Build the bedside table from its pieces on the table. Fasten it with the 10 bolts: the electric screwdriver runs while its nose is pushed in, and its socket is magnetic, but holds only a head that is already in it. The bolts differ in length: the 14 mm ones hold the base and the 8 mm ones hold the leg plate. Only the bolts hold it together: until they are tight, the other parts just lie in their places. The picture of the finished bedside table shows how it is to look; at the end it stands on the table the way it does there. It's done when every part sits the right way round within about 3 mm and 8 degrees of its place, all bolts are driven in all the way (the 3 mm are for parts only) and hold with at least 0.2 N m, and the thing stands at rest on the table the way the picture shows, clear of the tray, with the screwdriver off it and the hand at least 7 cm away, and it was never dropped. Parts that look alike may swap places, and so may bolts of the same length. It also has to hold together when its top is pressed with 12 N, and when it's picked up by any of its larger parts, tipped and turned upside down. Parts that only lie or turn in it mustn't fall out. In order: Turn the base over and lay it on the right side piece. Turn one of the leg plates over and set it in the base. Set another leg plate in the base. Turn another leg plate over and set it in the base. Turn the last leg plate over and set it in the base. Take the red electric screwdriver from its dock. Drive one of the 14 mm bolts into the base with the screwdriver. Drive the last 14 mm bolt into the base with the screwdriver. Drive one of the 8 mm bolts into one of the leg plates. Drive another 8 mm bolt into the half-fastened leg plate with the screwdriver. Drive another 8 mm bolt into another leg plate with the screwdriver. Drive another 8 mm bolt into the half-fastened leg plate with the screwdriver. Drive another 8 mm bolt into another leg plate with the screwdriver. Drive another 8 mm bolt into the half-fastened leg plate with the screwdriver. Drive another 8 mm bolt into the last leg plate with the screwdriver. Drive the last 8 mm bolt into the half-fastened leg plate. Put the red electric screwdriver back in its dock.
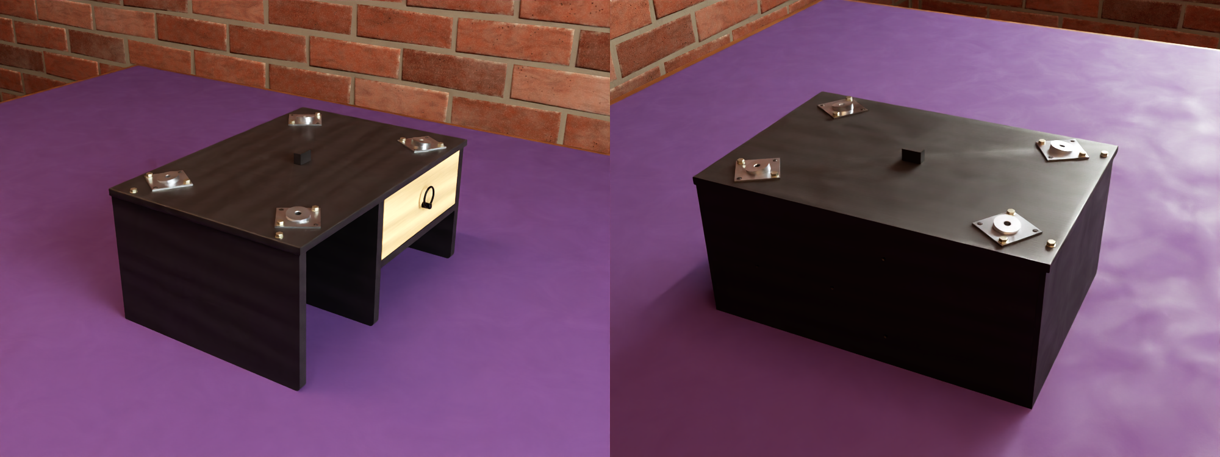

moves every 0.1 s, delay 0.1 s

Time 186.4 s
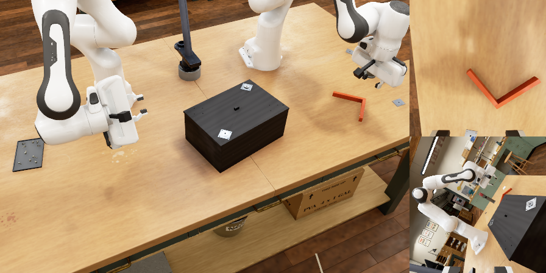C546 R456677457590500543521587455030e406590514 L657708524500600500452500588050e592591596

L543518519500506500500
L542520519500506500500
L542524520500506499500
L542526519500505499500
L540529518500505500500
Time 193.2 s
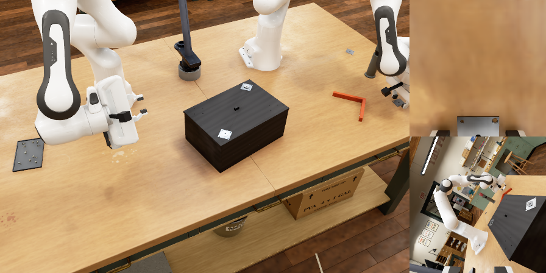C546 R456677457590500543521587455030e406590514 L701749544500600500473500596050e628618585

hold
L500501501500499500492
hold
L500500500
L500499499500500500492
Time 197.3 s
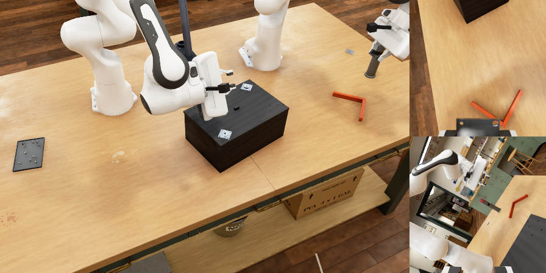C546 R522677488590500543522587455030e422588525 L647683527451585482484512598036e587587605

L446492483491504515500
L447496482491504515500
L447498482492503515500
L446499483492503515500
L445499484491502515500
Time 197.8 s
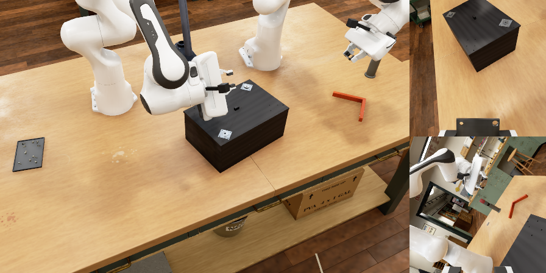C546 R522677488590500543521587455030e422588525 L617679518428564474486523596036e581586606

L445500485491502515500
L446500485490502515500
L446502485490502515500
L447503485491501515500
L447504485491501515500
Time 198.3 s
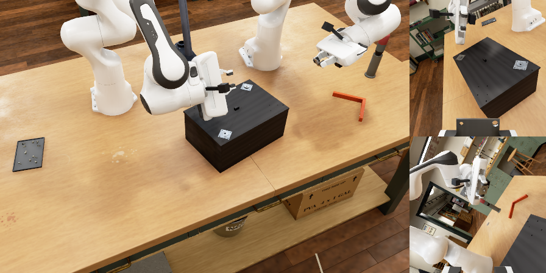C546 R522677488590500543521587455030e422588525 L589679510413538469482535592036e579586604

L447503485490501514500
L446503485490501514500
L445501484491501514500
L446501484491500515500
L448499484491500514500
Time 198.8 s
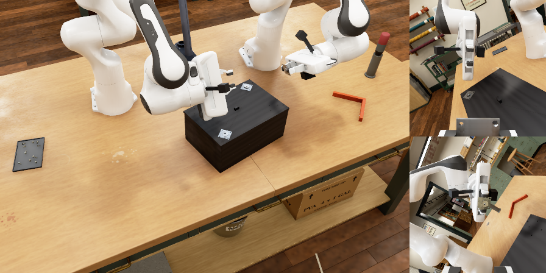C546 R522677488590500543521587455030e422588525 L563680503406513467476544587036e580588598

L450498485492499513500
L454496485493499511500
L459496486494499509500e506507483
L466496488496500506500
L473497491
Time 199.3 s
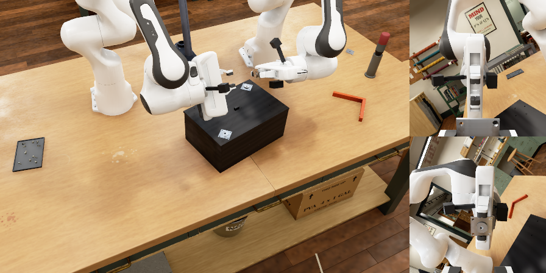C546 R522677488590500543521587455030e422588525 L537678494406487467465550579036e584592587

L481497494
L488498496500499501500
L494499497
L498500499500500500500
L499500500
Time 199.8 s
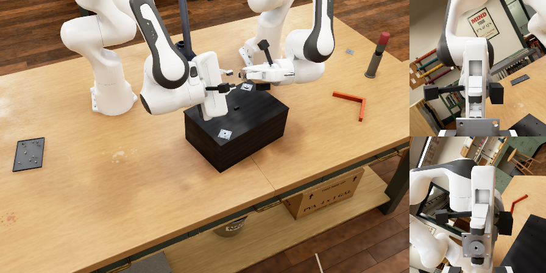C546 R522677488590500543521587455030e422588525 L529677492407485467464550579036e583592585

hold
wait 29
R501500500
R505500502
R512500507500501499500
R519500512
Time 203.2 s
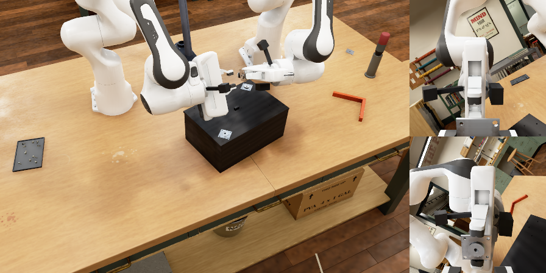C546 R524677488591500543521587455030e423588525 L529677492407485467464550579036e582592585

R519501512499501500500
R511500507
R504500503500501500500
hold
hold
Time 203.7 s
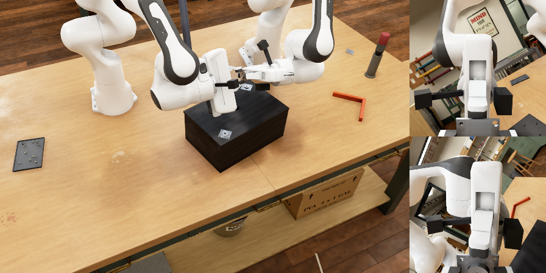C546 R530677492591499541521586454030e424588525 L529677492407485467464550579036e582592585

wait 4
R500500500500500500493
hold
hold
R500500500500500500493
hold
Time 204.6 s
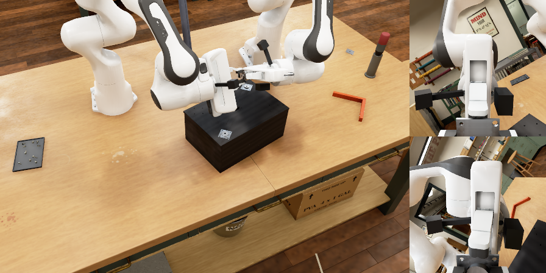C546 R530677492591499541521586454021e424588525 L529677492407485467464550579036e582592585

hold
hold
R500500500500500500493
R500500500500500500504
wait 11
L500500500500500500514
hold
hold
hold
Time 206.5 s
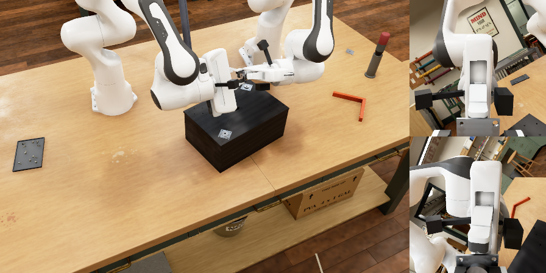C546 R530677492591499541521586454020e424588525 L529677492407485467464550579050e582592585

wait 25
L501500500
R497500499 L503500501
R495500498500500502500 L507501502
R497502498501501506500 L514502505
R502504499501501510500 L521503508502500500500
R507506501501501515500 L527503514505500499500
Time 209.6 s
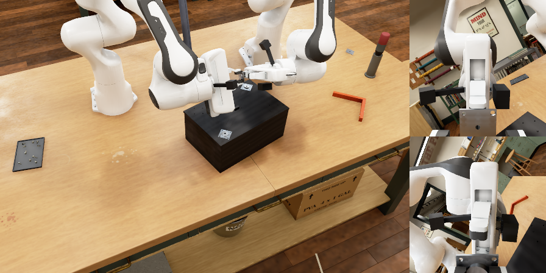C546 R529678491591502541518587455020e424588526 L532678493407486467464550579050e583592586

R511507501501501518500 L531503520508500498500
R513507502501501518500 L534503525512500498500
R513507502501502518500 L533503528516501497500
R513508503501503519500 L531503528518501496500
R513508503501504519500 L529503528519500496500
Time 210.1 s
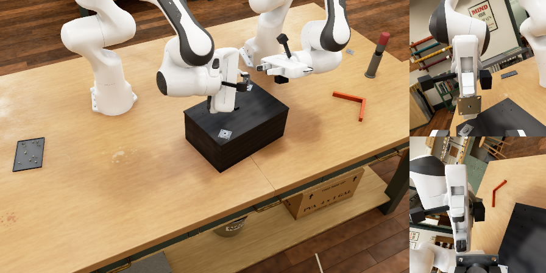C546 R534681492588528539491590457020e424587530 L548680504406495465465536587050e580588595

R514508503500504518500 L528502526519500497500
R513507503500504518500 L529500523519499496500
R513507503500505518500 L530500520519499496500
R512507502500506518500 L530499518519498496500
R512508502500506518500 L531500514519498496500
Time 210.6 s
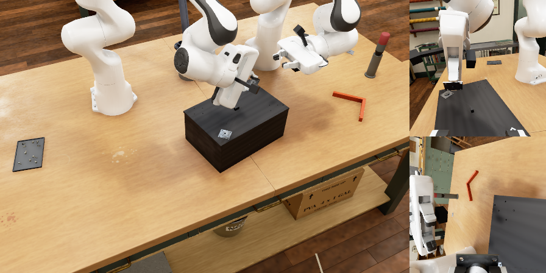C546 R541685493576555534458582461020e427588531 L564680517407513465465507594050e573585606

R512507502499506517500 L532499510519497496500
R512508502498506517500 L533499506518496496500
R512507503498506517500 L534498505518496496500
R513507503498507517500 L536498506518495496500
R513507503498508516500 L538499508518495495500
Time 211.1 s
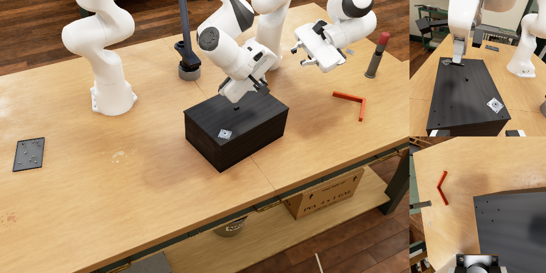C546 R547690494555579525428561467020e433590527 L582680522412533466458475587050e571585611

R512508502498508516500 L539499510518494495500
R511508502498508516500 L540500511518493496500
R511507502497508516500 L544500515517492496500
R512507502496508515500 L547499518517493495500
R512507502496508515500 L548498521517492495500
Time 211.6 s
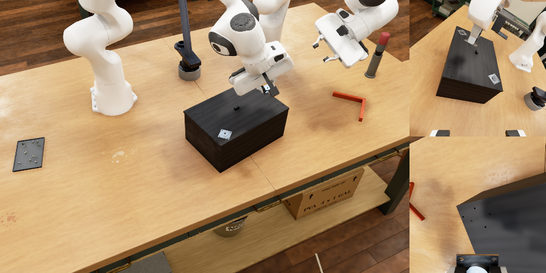C546 R554693496532594515409535477020e440593524 L604679529419550469445453569050e574585611

R512507502496509515500 L547499523516491495500
R512507502495509515500 L546500527516491495500
R511508502494508515500 L544500531516491495500
R509512501495507513500 L541501535515490495500
R507515501496506509500 L540502537515489494500
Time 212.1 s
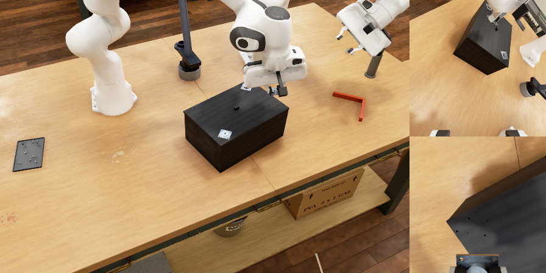C546 R559697496509600504401509489020e449598522 L625679541428564472432442545050e577585612

R504514500497503505500 L538503539514489494500
R502509501 L536504541514489495500e501500501
R501503501500500500500 L534505543513489495500
R500502500 L533505544513489494500
L532506545513488494500
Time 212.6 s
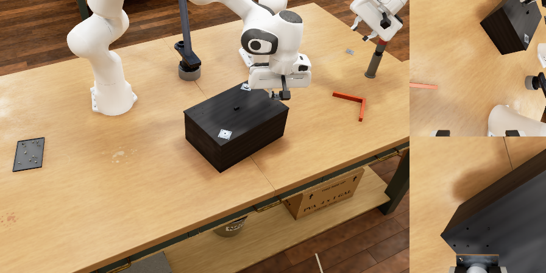C546 R561702497500600500400500494020e455603521 L647681565441577477419442512050e578585614

L529507546513487494500
L525509547513487494500
L521510547512486493500
L518513545511486493500
L516516544511486493500
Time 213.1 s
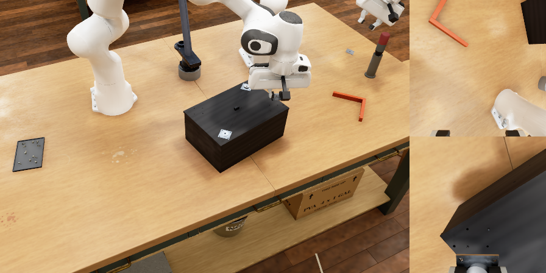C546 R561703497500600500400500494020e455603521 L660685589455587482415452479050e578585617

L513519543511486493500
L512520542510485492500
L510523541510485492500
L509527539509484492500
L509532537508484492500
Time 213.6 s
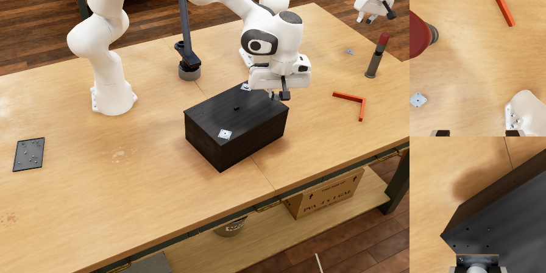C546 R561703497500600500400500494020e455603521 L666695611471595488420469449050e579585619

L510535535508484491500
L510540532507484491500
L510543530507484491500
L509546529506485492500
L509546528506486492500
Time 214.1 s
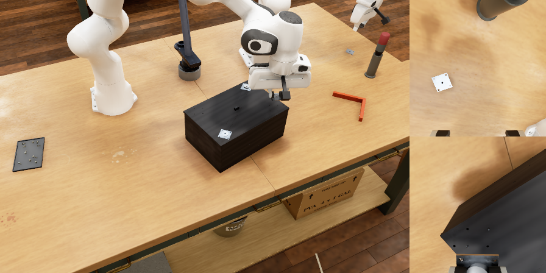C546 R561703497500600500400500494020e455603521 L671712626486599493434485427050e588586620

L508546526505487492500
L507543522504488493500e540516508
L505536515503492494500
L504528509502495496500
L502519504
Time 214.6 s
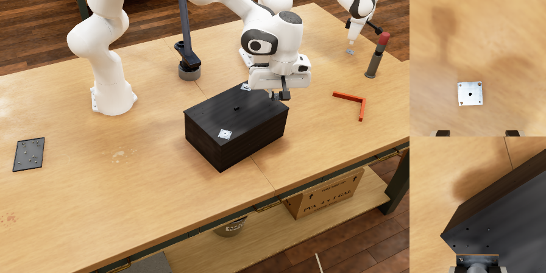C546 R561703497500600500400500494020e455603521 L675734638498600499451498413050e607593624

L501513501501499499500
L501506500
hold
L501500500
hold
